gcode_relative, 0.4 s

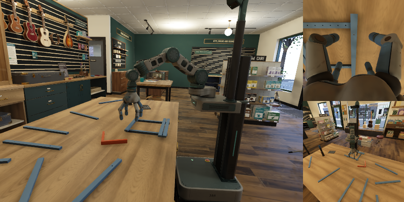R 624 308 80, 0 0 -100, 60 -80 0, 116, tips 0 -65 157, 68 0 157, 0 70 158, -69 0 158. Base. Camera 474 1295 398, 2 -98 -21, -100 -3 4

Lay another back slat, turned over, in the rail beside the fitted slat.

G91 G1 X-1.3 Y-7.2 Z-9.2 A0.0 B0.0 C-0.5 S80.9
M100 (thumb) 0.0 14.9 0.1
M100 (index) -14.4 0.0 0.1
M100 (middle) 0.0 -12.2 0.1
M100 (ring) 13.6 0.0 0.1
